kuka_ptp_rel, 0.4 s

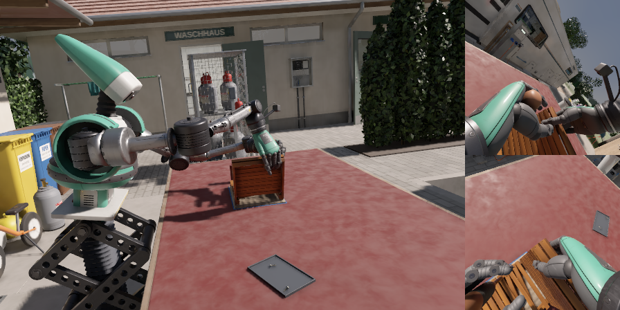R joints 104 14 -84 68 73 -93 126, 636 -10 167, 5 47 -88, 36 -83 -42, 0, tips 27 48 123, 18 70 123, 4 53 127, -12 52 120, -28 102 103. L joints 58 23 -28 65 117 -53 13, 664 49 207, -22 -97 -2, -97 22 0, 36, tips 12 -11 125, 21 -63 126, 4 -63 125, -13 -63 121, -28 -64 109. Torso joints 180. Base. Camera 359 -1144 481, 12 97 -22, 99 -14 -9

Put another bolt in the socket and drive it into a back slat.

R: PTP_REL {A1 -0.01, A2 0.05, A3 0.01, A4 0.01, A5 0.01, A6 0.02, A7 -0.04}
R: SET_thumb({thumb_x 0.4, thumb_y 0.8, thumb_z 1.2})
R: SET_middle({middle_x 0.4, middle_y -1.5, middle_z 0.5})
R: SET_ring({ring_x 0.0, ring_y 1.9, ring_z 1.0})
L: PTP_REL {A1 0.21, A2 -0.46, A3 -0.27, A4 -0.11, A5 -0.30, A6 0.39, A7 0.13}
L: GRIP(22.2)
